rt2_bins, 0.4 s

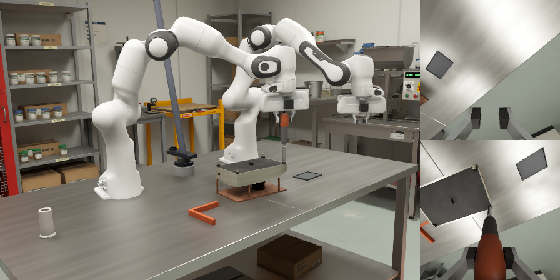R 499 131 1055, 0 0 -100, 47 88 0, 34. L 599 535 1010, 0 0 -100, 71 71 0, 24. Camera 1541 -1150 1297, -75 64 -19, 65 76 -3

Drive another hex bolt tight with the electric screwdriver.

0 128 128 136 128 128 128 254 128 128 128 128 128 128 180
